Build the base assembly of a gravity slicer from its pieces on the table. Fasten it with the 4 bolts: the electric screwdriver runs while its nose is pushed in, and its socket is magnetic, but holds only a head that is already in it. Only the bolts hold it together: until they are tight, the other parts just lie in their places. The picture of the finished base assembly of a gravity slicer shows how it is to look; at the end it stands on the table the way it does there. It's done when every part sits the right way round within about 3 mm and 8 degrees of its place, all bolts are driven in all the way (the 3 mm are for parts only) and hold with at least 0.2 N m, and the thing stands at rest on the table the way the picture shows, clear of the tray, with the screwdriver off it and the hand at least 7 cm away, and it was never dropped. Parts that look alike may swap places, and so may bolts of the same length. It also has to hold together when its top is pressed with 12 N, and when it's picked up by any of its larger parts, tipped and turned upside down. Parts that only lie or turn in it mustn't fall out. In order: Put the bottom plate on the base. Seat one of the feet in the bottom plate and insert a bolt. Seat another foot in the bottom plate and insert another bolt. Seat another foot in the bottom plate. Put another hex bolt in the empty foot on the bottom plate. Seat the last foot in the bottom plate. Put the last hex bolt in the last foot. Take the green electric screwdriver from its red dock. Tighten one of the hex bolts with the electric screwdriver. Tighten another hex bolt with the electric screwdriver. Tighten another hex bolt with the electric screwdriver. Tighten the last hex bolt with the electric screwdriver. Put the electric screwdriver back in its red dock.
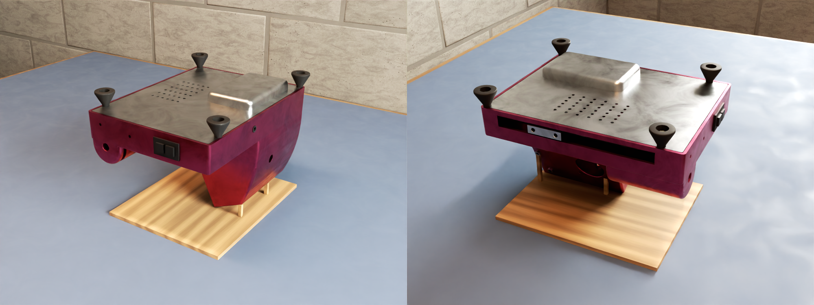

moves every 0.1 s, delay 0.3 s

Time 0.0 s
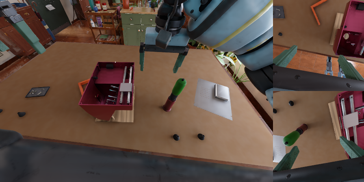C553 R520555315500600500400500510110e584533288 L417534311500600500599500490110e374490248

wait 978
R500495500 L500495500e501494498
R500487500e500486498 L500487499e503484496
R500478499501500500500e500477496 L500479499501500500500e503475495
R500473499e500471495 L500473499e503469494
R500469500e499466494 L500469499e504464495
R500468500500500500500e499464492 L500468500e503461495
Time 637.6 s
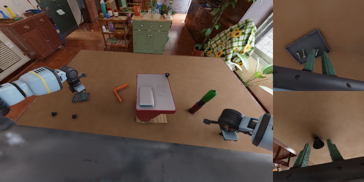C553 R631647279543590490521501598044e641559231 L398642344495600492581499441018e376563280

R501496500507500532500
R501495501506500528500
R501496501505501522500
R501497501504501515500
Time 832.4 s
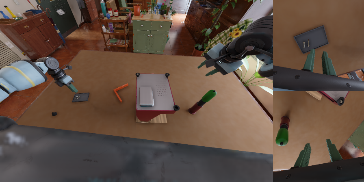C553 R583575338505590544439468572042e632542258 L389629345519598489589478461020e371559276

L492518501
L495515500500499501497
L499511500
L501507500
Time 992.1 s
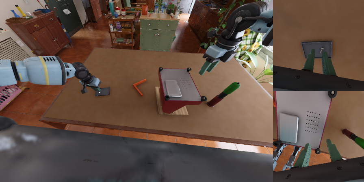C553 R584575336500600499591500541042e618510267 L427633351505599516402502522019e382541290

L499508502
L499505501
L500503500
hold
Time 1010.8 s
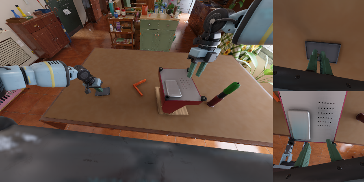C553 R569579332498596473597508523042e605513279 L433637354520597516402519508008e382547290

R469510490483510496500 L543475484493482483500
R472511490484508496500 L546475483491482483500
R477512490487507496500 L547475483490482483500
R482512490490505497500 L548475483489483483500e506495505
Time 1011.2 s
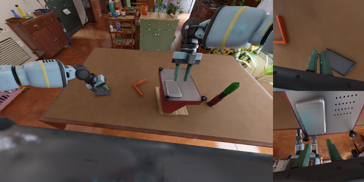C553 R553583327495586449600508503042e591519289 L449627348538591517412541477008e380545288

R489512490493504498500 L547475483489484483500
R494510491496502499500 L547475482488485483500
R497509493 L546478482487486484500
R498505496 L546477483487486484500e514496511
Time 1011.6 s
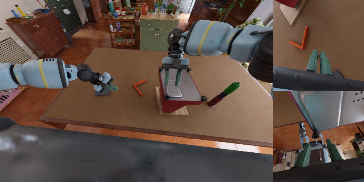C553 R543588323494574433600501492042e581527294 L469616340555581517434556450008e381543289

R500503498 L547477483486487484500
L547478482485488484500
L547479482485488484500
L546478482484489484500
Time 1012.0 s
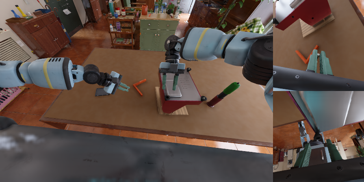C553 R541592320493572431600500490042e581529294 L489606333570569517461557427008e385542293

L545479484483490484500
L543481484483490484500
L540483485483491485500
L537485486484493486500
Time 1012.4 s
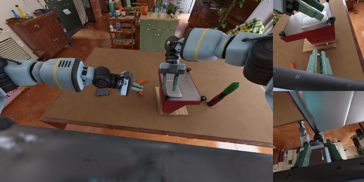C553 R541592320493572431600500490042e581530294 L510597326582555516488545411008e393546298

L534487487485494486500
L530491488486495488500
L525496490489496490500
L520501492492497492500
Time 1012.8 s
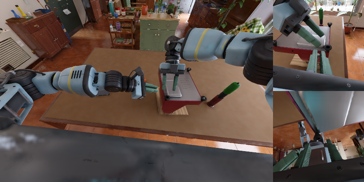C553 R541592320493572431600500490042e581529294 L527589319590540515507522403008e402562300

L513505495494498495500
L508507497497499497500
L504507498
L502506498
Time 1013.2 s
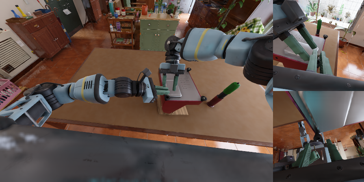C553 R541592320493572431600500490042e581529294 L539587315595529515515503401008e410577298

L501503499
L500502500
hold
hold
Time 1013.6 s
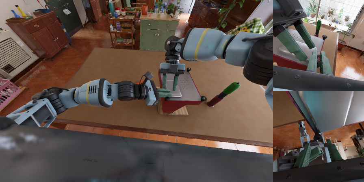C553 R541592320493572431600500490042e581529294 L541590314595527515516500401008e412581296

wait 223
L500501500499500500500
L500502500498500499500
L500504500498500499500
L499506500498500500500
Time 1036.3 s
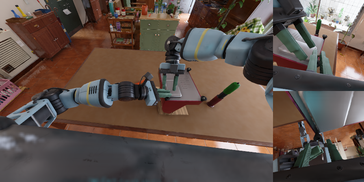C553 R541592320493572431600500490042e581529294 L541590314595527515516500401008e412581296

L499506501498500500500
L500505501
L500504500
L500504499
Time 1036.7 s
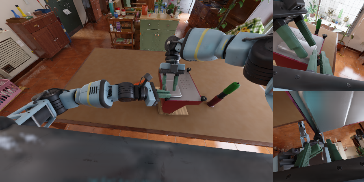C553 R541592320493572431600500490042e581529294 L541592314595526514516497401008e412582296

L500504500
L500504500
L500504500
L500504500
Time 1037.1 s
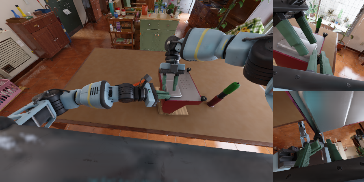C553 R541592320493572431600500490042e581529294 L541594314595526514516496401008e412582295

L500503500
L500502500
hold
hold
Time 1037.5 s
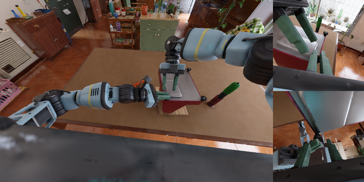C553 R541592320493572431600500490042e581529294 L541596314595526514516496401008e412583295

hold
hold
hold
hold
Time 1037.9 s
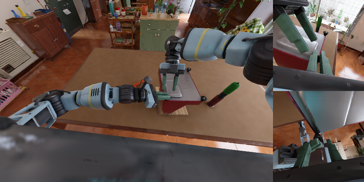C553 R541592320493572431600500490042e581529294 L541596314595526514516496401008e412583295

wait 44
L500500500500500500507
hold
hold
hold
hold
L499498500
L499495500
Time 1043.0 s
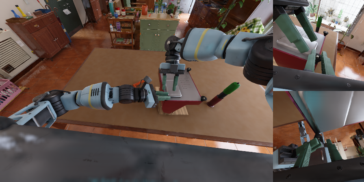C553 R541592320493572431600500490042e581529294 L541596314595526514516496401015e412583295

L496490500
L493487499
L493488499
L494492499
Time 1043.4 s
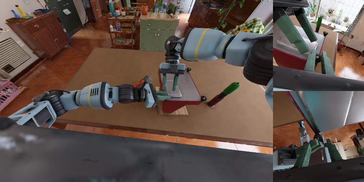C553 R541592320493572431600500490042e581529294 L540595314595526514516496401015e412583295

hold
L499499500
L500500500
hold
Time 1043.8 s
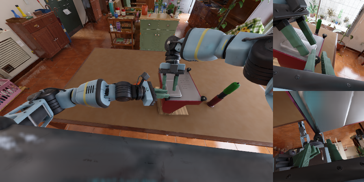C553 R541592320493572431600500490042e581529294 L538590313595526514516496401015e409581295

hold
hold
hold
hold
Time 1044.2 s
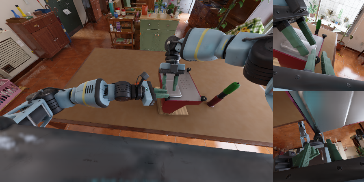C553 R541592320493572431600500490042e581530294 L537590313595526514516496401015e409580295

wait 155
R500499501
R500496502
R500492505
R501488508501500501505
R504484510503499503500
R508481511505498506500
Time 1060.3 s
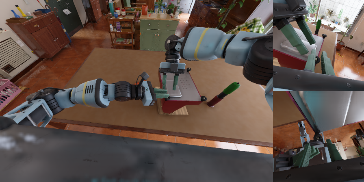C553 R541591321493572431600500490042e581529294 L537590313595526514516496401015e409580295

R514481510508497509500
R519482508511496512504
R526484505514495513500e537482483
R533486503516494514503
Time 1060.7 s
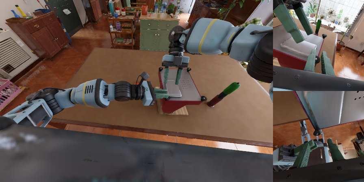C553 R543585325491574434600505492047e581527293 L538590313595526514516496401015e409580295

R540489502517493515500
R544492502517492515503
R547493502518492513500
R548495501519492512503e543501465
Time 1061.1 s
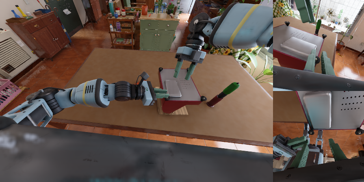C553 R556578328478584450596527504054e597520287 L538590314595526514516496401015e409580295

R550496500519492511500
R552497499519492510500
R553497500521492510500
R553501500521492509505
